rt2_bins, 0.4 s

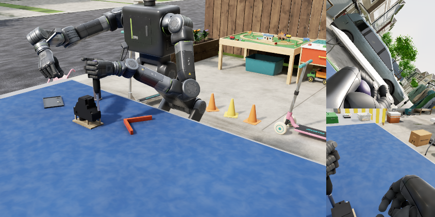R 595 26 973, -36 37 -85, 71 70 1, 0, tips 18 37 107, 18 57 108, 6 43 74, -10 40 66, -21 39 60. L 553 108 1043, 63 -77 9, -76 -63 -14, 0, tips 36 -63 103, 20 -36 69, 6 -35 69, -9 -31 64, -22 -32 59. Base. Camera 1397 1328 1423, -69 -62 -38, -66 75 0

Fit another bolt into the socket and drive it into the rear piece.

0 128 128 128 128 128 128 255 128 128 128 128 128 128 128 128 128 128 128 128 128 128 128 128 128 128 128 128 128 255 128 128 128 128 128 128 128 128 128 128 128 128 128 128 128 128 128 128
